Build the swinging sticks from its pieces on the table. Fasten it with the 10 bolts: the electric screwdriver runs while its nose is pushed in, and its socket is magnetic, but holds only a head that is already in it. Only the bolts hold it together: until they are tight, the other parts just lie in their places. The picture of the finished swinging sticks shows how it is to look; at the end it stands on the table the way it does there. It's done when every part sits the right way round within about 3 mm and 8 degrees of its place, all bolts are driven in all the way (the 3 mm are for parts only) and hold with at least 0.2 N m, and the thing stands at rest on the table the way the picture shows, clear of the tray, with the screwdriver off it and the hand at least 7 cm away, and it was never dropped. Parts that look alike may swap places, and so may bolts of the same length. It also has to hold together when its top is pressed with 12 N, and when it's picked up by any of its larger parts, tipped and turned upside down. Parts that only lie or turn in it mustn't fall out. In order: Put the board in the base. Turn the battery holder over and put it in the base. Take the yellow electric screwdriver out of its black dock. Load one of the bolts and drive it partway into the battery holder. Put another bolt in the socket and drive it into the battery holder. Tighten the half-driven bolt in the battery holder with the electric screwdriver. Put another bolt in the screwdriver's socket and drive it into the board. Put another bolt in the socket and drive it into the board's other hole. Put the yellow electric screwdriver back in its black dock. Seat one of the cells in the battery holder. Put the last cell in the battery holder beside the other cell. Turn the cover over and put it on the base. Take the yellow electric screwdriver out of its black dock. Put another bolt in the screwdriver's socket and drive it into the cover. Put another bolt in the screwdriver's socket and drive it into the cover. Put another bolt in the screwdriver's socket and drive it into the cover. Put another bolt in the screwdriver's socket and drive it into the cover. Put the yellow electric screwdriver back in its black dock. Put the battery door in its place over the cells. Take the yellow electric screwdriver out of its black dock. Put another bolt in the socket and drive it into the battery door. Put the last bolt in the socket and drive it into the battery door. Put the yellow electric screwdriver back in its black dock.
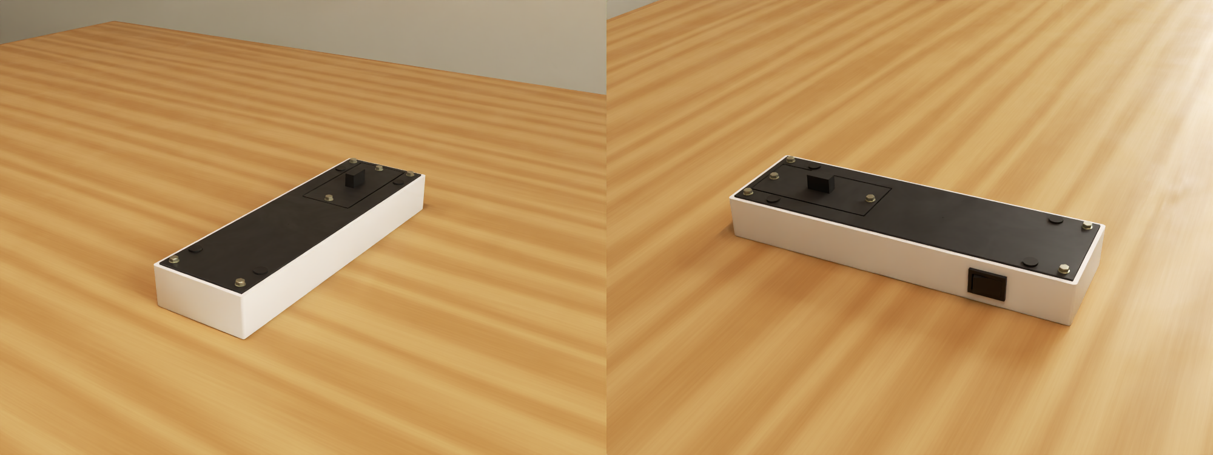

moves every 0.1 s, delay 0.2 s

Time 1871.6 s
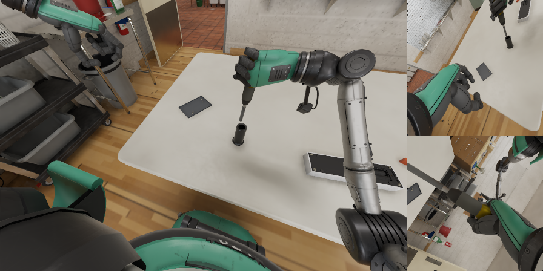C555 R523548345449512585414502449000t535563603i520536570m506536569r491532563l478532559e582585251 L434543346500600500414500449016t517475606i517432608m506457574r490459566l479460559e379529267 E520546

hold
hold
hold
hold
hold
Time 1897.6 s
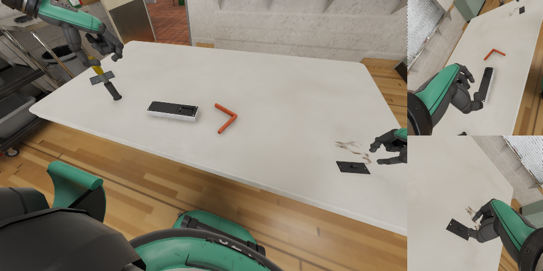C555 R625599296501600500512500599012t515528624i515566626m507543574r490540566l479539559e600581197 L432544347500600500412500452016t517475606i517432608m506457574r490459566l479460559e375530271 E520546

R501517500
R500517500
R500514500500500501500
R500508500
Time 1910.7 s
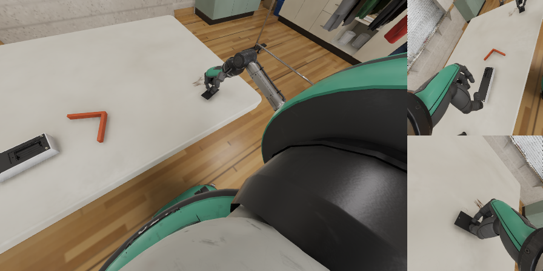C561 R523618374501600500425501566000t515538624i516557625m507544567r490542559l479540554e589587292 L371546244500600500490500401016t517475606i517432608m506457574r490459566l479460559e401532153 E465554

R478481485
R471486479500501500500
R466492474500501500500
R463493473500502500500
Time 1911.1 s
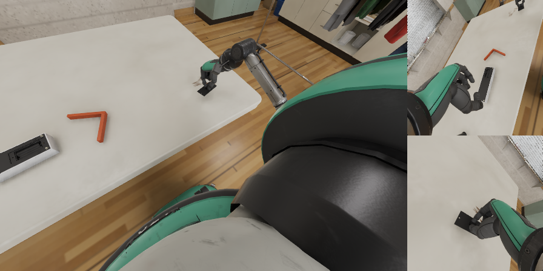C561 R517609369502600500426501567000t515538624i516557625m507544567r490542559l479540554e588586294 L371546244500600500490500401016t517475606i517432608m506457574r490459566l479460559e401532153 E465554

R462493472
R461493472500501500500
R461494471500501500500
R461494471499502500500
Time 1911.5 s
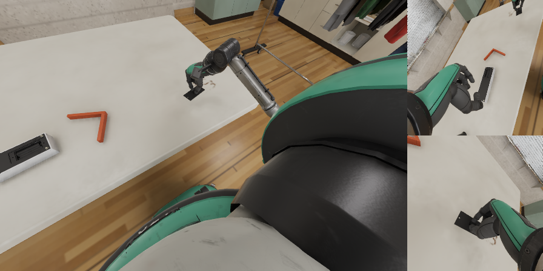C561 R502606358502600500427501568000t515538624i516557625m507544567r490542559l479540554e583588295 L371546244500600500490500401016t517475606i517432608m506457574r490459566l479460559e401532153 E465554

R461493471
R461492472500502501500
R461493471
R461494471500501500500
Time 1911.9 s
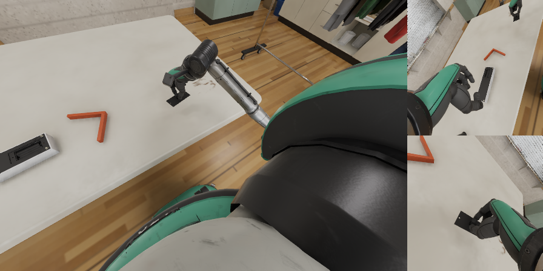C561 R486604347502600499429502570000t515538624i516557625m507544567r490542559l479540554e573591298 L371546244500600500490500401016t517475606i517432608m506457574r490459566l479460559e401532153 E465554

R461495471500501500500
R461495472500502500500
R462494472
R462493472499502500500
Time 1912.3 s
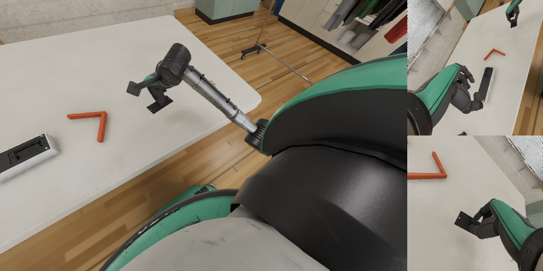C561 R470601335502600500430501571000t515538624i516557625m507544567r490542559l479540554e560594299 L371546244500600500490500401016t517475606i517432608m506457574r490459566l479460559e401532153 E465554

R462493472
R461493472500502500500
R461493472e466489508
R462493471500501501500e470481519
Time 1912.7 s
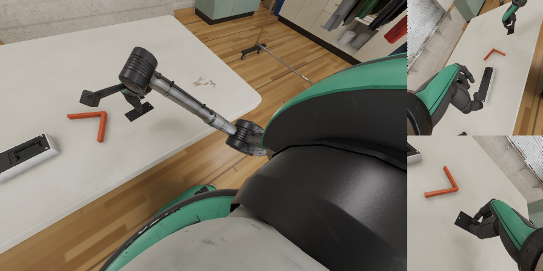C561 R455599324502600499432502573000t515538624i516557625m507544567r490542559l479540554e545595299 L371546244500600500490500401016t517475606i517432608m506457574r490459566l479460559e401532153 E465554

R465493474500501501500e473477522
R469495477e474477517
R476495483500501500500e479481512
R484497488e486487507
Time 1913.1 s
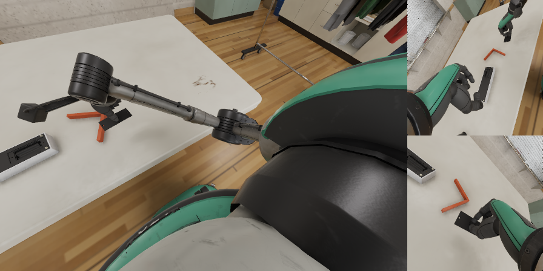C561 R440596313502600500433502575000t515538624i516557625m507544567r490542559l479540554e532589304 L371546244500600500490500401016t517475606i517432608m506457574r490459566l479460559e401532153 E465554

R492498494i500494499
hold
hold
R501500500
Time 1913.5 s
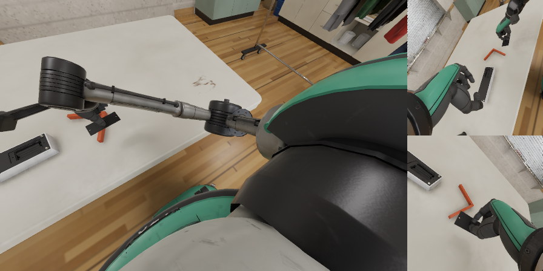C561 R434595309502600500434502575000t515538624i516557625m507544566r490542559l479540554e525583308 L371546244500600500490500401016t517475606i517432608m506457574r490459566l479460559e401532154 E465554

Rt500505499
hold
R500499500500501500500i501495498 B500501500
B503508500
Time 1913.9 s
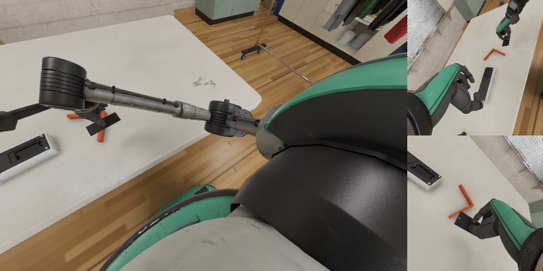C561 R434595309502600499434502575000t515538624i516557626m507544566r490542559l479540554e525583307 L371546244500600500490500401016t517475606i517432608m506457574r490459566l479460559e401532153 E465554

B507520500
B511534500
B514545500
R496501498 B518554499
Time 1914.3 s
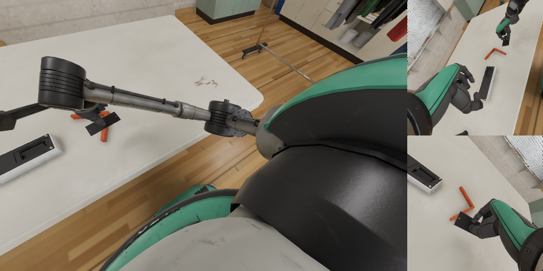C561 R428592310501600499434501575000t515538624i516557625m507544566r490542559l479540554e518581308 L365543245499600500490500401016t517475606i517432608m506457574r490459566l479460559e394530154 E465554

B520560499
B521563499
B521564500
Rt501505498 B521562500
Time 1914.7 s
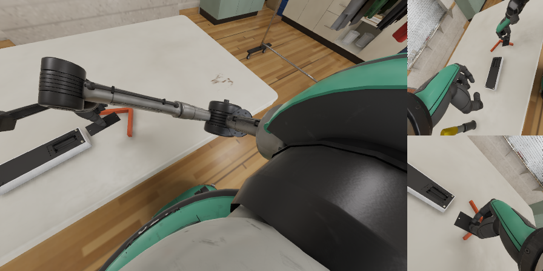C562 R430596309502600499435502576000t515538624i516557625m507544566r490542559l479540554e524584308 L366547244500600500490500401016t517475606i517432608m506457574r490459566l479460559e400533154 E465554

B519557500
B516548499
B512538499
B509525500
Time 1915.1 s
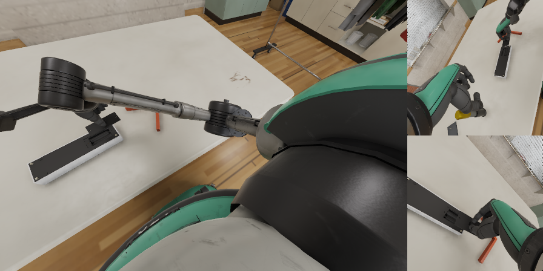C561 R428591306502600499434502575000t515538624i516557625m507544566r490542559l479540554e522578306 L365542240501600500491500400016t517475606i517432608m506457574r490459566l479460559e400527150 E465554

B504512500
hold
hold
hold
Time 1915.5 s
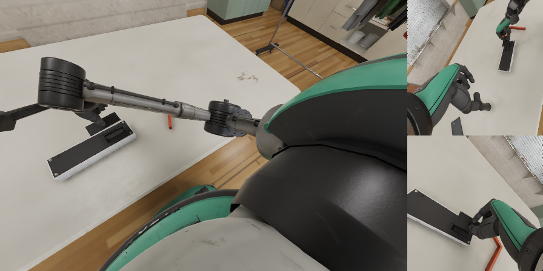C560 R429592310502600500434502575000t515538624i516557625m507544566r490542559l479540554e520579308 L366543244501600500490500401016t517475606i517432608m506457574r490459566l479460559e397529154 E465554

hold
hold
hold
hold
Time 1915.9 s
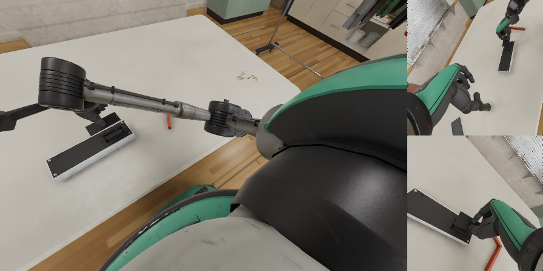C561 R428592309502600499434502575000t515538624i516557625m507544566r490542559l479540554e519579308 L365542244500600500490500401016t517475606i517432608m506457574r490459566l479460559e396529154 E465554

hold
hold
hold
hold
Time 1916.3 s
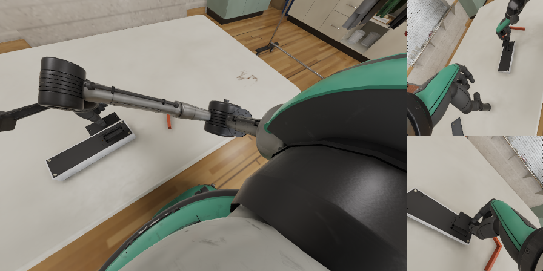C561 R429591309502600499434502575000t515538624i516557625m507544566r490542559l479540554e519579308 L365542244500600500490500401016t517475606i517432608m506457574r490459566l479460559e396529154 E465554

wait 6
E508500
E530500
E564500
E599500
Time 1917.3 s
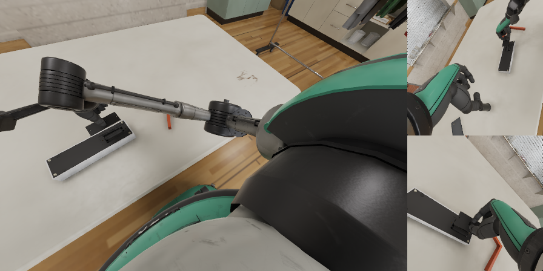C561 R429591309502600499434502575000t515538624i516557625m507544566r490542559l479540554e520579308 L365542244500600500490500401016t517475606i517432608m506457574r490459566l479460559e396529154 E465554

E627500
E641500
E639500
E621500
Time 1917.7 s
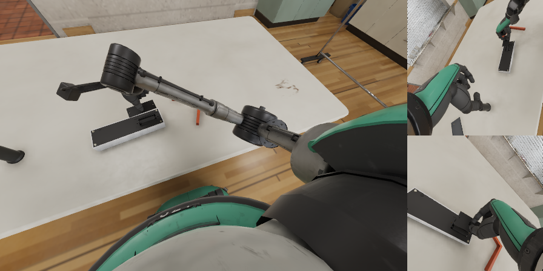C563 R452592323502600499455502589000t515538624i516557625m507544566r490542559l479540554e540579299 L374542276500600500465500406016t517475606i517432608m506457574r490459566l479460559e381529181 E484554

E589500
hold
hold
hold
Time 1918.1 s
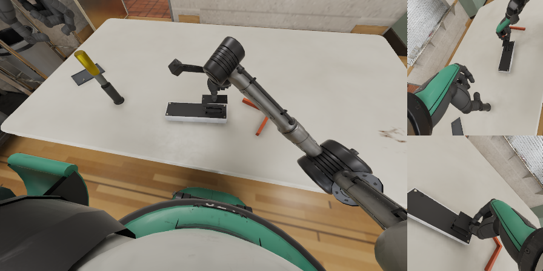C563 R506591335501600498509502600000t515538624i516557625m507544566r490542559l479540554e568579269 L415542335500600500422500438016t517475606i517432608m506457574r490459566l479460559e372528250 E514554

hold
hold
hold
hold
hold
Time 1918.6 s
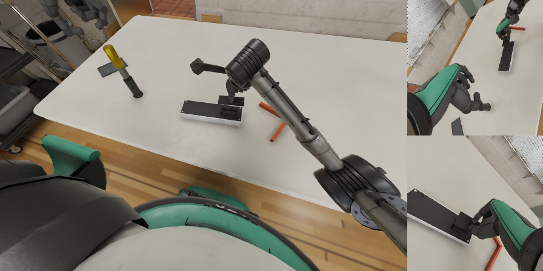C563 R519591334501600498521502598000t515538624i516557625m507544566r490542559l479540554e572579260 L429542345500600500414500448016t517475606i517432608m506457574r490459566l479460559e375528266 E519554

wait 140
R500500500
R500503500e503498500
R500506499501501499500e507497500
R500511499502501499500e509496500
R499516500502502499500
R499518500502502499500
R499516499502502499500
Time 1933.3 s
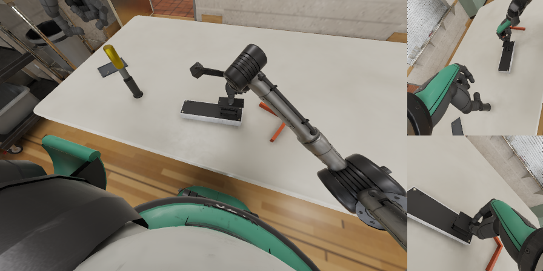C563 R519594334502600499522500598000t515538624i516557625m507544566r490542559l479540554e575578260 L429542345500600500414500448016t517475606i517432608m506457574r490459566l479460559e375529266 E519554

R500512499502501499500
R500507500501501499500
R500503500
R500501500
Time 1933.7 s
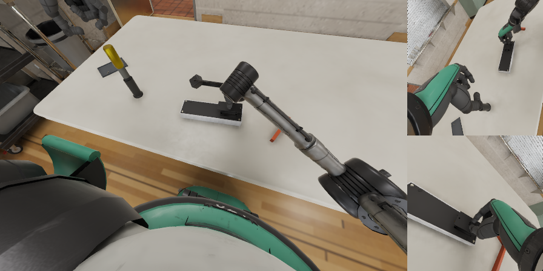C563 R519600333503600502524498597000t515538624i516557625m507544566r490542559l479540554e575580258 L429542345500600500414500448016t517475606i517432608m506457574r490459566l479460559e375528266 E519554

hold
hold
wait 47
R500503499499500502500
R500508499498500504500
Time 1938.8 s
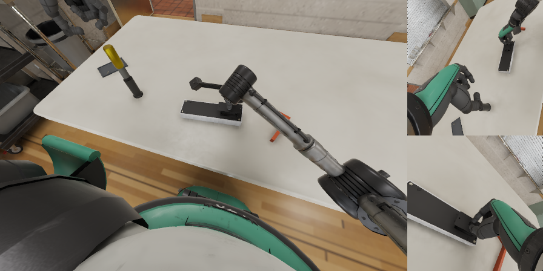C563 R519601334504600502525497597000t515538624i516557625m507544566r490542559l479540554e575580258 L429542345500600500414500448016t517475606i517432608m506457574r490459566l479460559e375528266 E519554

R500512499497500506500
R500514500497499507500
R500512500
R500509500
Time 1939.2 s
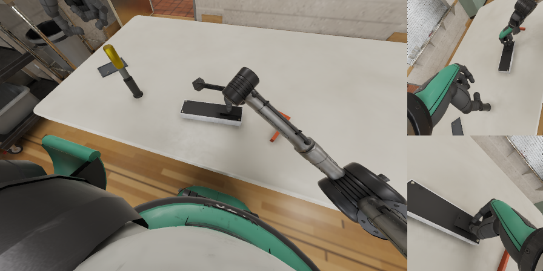C563 R519604333499600500525501597000t515538624i516557625m507544566r490542559l479540554e575582256 L429542345500600500414500448016t517475606i517432608m506457574r490459566l479460559e375528266 E519554

R501505501
R502503501
R503501501
R503500501
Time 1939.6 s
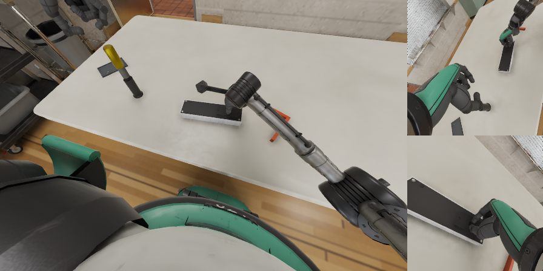C563 R519608334495600498524503597000t515538624i516557625m507544566r490542559l479540554e576583254 L429542345500600500414500448016t517475606i517432608m506457574r490459566l479460559e375528266 E519554

R503499502
hold
R502501501502500498500t500505499
R501502499504500496500
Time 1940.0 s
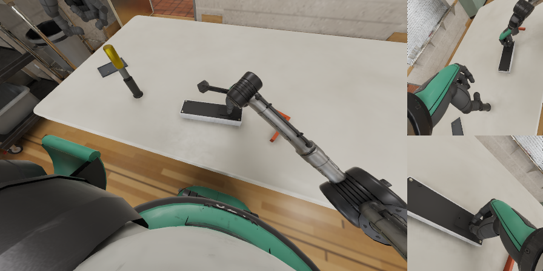C563 R520608334495600498524503597000t516538624i516557625m507544566r490542559l479540554e576583254 L429542345500600500414500448016t517475606i517432608m506457574r490459566l479460559e375528266 E519554

R500502499505501496500
R499502498504501496500
hold
R498501499
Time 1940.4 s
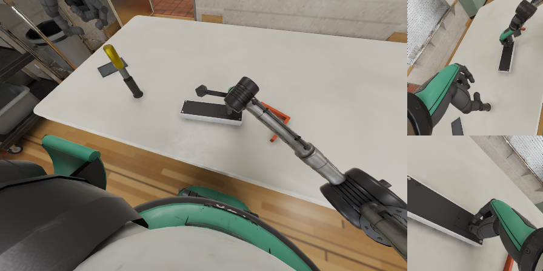C563 R519607336499600502523498597000t516537625i516556625m507544566r490542559l479540554e577581256 L428540346500600500415500447016t517475606i517432608m506457574r490459566l479460559e375526267 E519554

hold
hold
hold
hold
Rt501505499
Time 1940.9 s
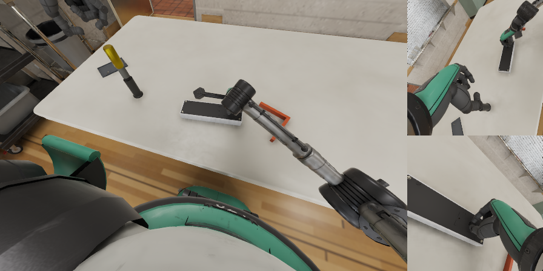C563 R519609334501600504524496597000t515538625i516557625m507544566r490542559l479540554e576583253 L429542345500600500414500448016t517475606i517432608m506457574r490459566l479460559e375528266 E519554

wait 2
Rt500502499i500498499
Rt500499500i500500499
Ri500501500
Rt500498500i500501500
Rt500497500i500502500
Rt500496500i500503500
Rt500495500
Ri499501500
Rt500496501
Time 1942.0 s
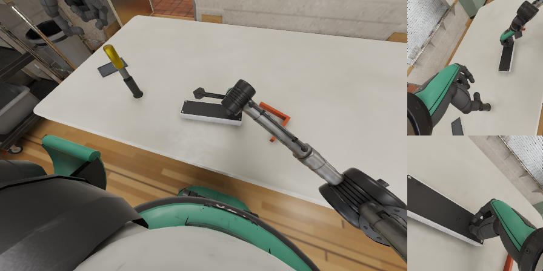C563 R519609334501600504524496597000t515536624i516560625m507544566r490542559l479540554e576583253 L429542345500600500414500448016t517475606i517432608m506457574r490459566l479460559e375528266 E519554

Ri500499500
Rt500497501
hold
hold
hold
hold
hold
hold
Rt501497501
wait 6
Rt500498500
hold
hold
hold
hold
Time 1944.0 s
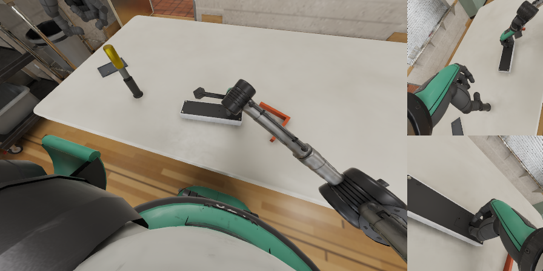C563 R519609334501600504524496597004t515533625i516560625m507544566r490542559l479540554e576583253 L429542345500600500414500448016t517475606i517432608m506457574r490459566l479460559e375528266 E519554

Rt500499501
hold
hold
hold
hold
hold
hold
hold
Rt500499500
hold
hold
hold
hold
hold
hold
hold
hold
hold
hold
hold
Rt499499500
hold
hold
hold
hold
Rt500499500
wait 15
Rt500500501
hold
hold
hold
hold
Rt500499500
hold
Rt500499499
hold
hold
hold
hold
hold
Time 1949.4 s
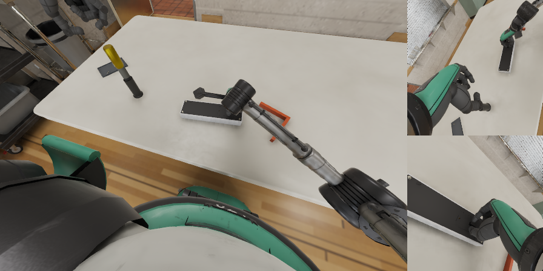C563 R519609334501600504524496597004t515533624i516560625m507544566r490542559l479540554e576583253 L429542345500600500414500448016t517475606i517432608m506457574r490459566l479460559e375528266 E519554

hold
Rt500500501
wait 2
R500499500
R500496500e503497502
R500491500
R500483500t500499500m500500502r500500502l500500502
R499477499i500501500r500500503l500499502
R500474499r500501503l500498503
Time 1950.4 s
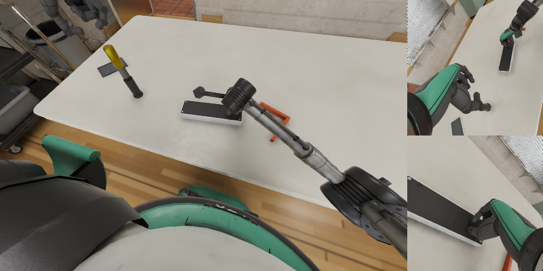C563 R519608334501600504524496597004t515533625i516560625m507544566r490542559l479540554e577582254 L429542345500600500414500448016t517475606i517432608m506457574r490459566l479460559e375528266 E519554

R500476499m500500502r500500502l501499503
R500482500r500500502l500500502
R500489500m499500502l500500502
R500495500m499500502r500500502
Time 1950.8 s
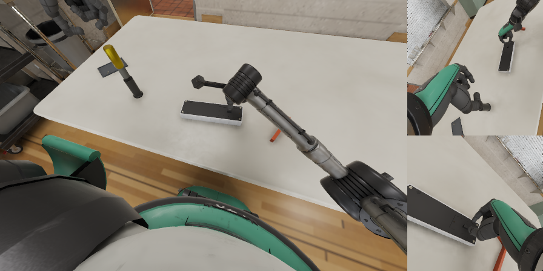C563 R519598334501600504524496597005t515532625i516561625m507544568r490542563l479539557e576580257 L429542345500600500414500448016t517475606i517432608m506457574r490459566l479460559e375528266 E519554

Rm500500502r500499501
Rm500500502r500499501
Rm500500502r500499501
Rm500500502
Rm500500502
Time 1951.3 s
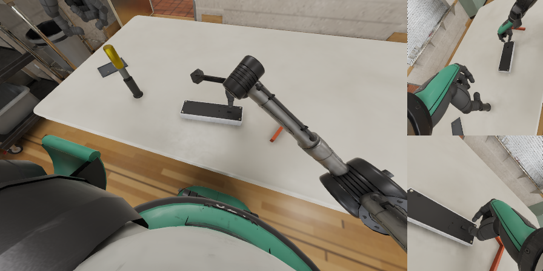C563 R519595334501600504524496597005t515532625i516562625m506543572r490541565l478538559e576580258 L429542345500600500414500448016t517475606i517432608m506457574r490459566l479460559e375528266 E519554

Rt500499500i499501501
Rt500492501i499510502m500500507r500499503l501500501
Rt500477502i499525502m498510530r500497518l501498510
Rt500465500i503533500m497538547r497518546l500506534
Rt500466498i502529498m495559541r496556552l496536547
Rt500476496i506520496m500552520r497562535l491563532
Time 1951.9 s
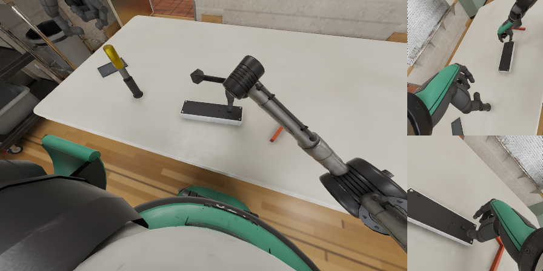C563 R519595334501600504524496597030t515518627i515579628m506546594r490537578l479537566e576580258 L429542345500600500414500448016t517475606i517432608m506457574r490459566l479460559e375528266 E519554

Rm501525503r500548509l493555510
Rm502510500r501520498l497532494
Rr501509498l500511495
Ri500501500m500503500l500505497
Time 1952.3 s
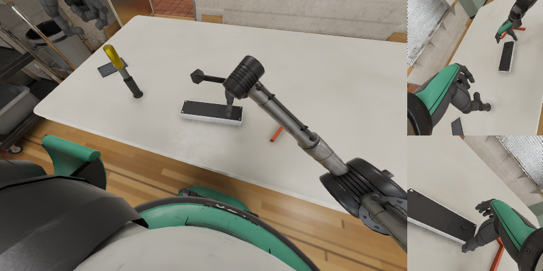C563 R519595334501600504524496597096t515488623i521605624m504602625r487601623l471597606e576580258 L429542345500600500414500448016t517475606i517432608m506457574r490459566l479460559e375528266 E519554

hold
Rl500502499
hold
R503498502502499500500
R507497505503498500500
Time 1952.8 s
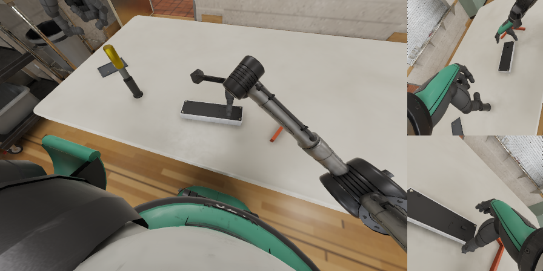C563 R519595334501600504524496597096t515488623i521606624m504606625r488607621l472602603e576580258 L429542345500600500414500448016t517475606i517432608m506457574r490459566l479460559e375528266 E519554

R515494511505497500500
R522491516508495500500
R531488520512493499500e529492489
R537487522514492498500
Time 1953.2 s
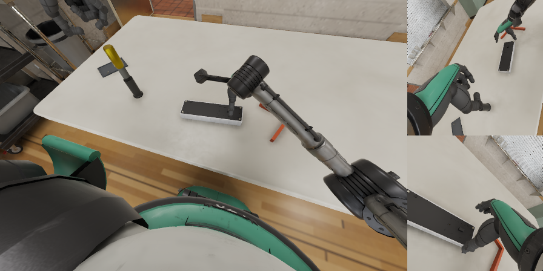C563 R522594336501600508522492597096t515488623i521606624m504606625r488607621l472604602e578579257 L429542345500600500414500448016t517475606i517432608m506457574r490459566l479460559e375528266 E519554

R541486522515491497500
R542486519515491496500
R541487515515491494500
R539487512515491493500
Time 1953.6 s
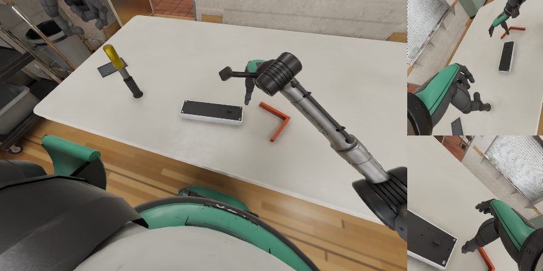C563 R536589345502597525511475596096t515488623i521606624m504606625r488607621l472604602e590576251 L429542345500600500414500448016t517475606i517432608m506457574r490459566l479460559e375528266 E519554

R538487509515491492500
R536487507514492491500
R535489504514492490500
R533490502514491490500
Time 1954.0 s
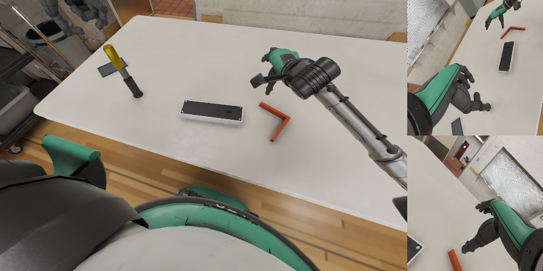C563 R552583351506589545495455589096t515488623i521606624m504606625r488607621l472604602e601572242 L429542345500600500414500448016t517475606i517432608m506457574r490459566l479460559e375528266 E519554

R531491499513491489500
R529490498513492489500
R526489496513492489500
R524490494512491488500
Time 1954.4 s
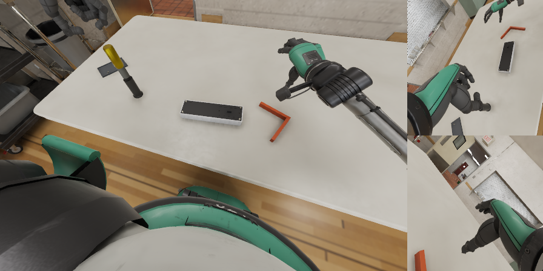C563 R566579353512577562478441578096t515488623i521606624m504606625r488607621l472604602e609568232 L429542345500600500414500448016t517475606i517432608m506457574r490459566l479460559e375528266 E519554

R521491493511491488500
R520491491511491488500
R517491489511491488500
R515491488511491487500
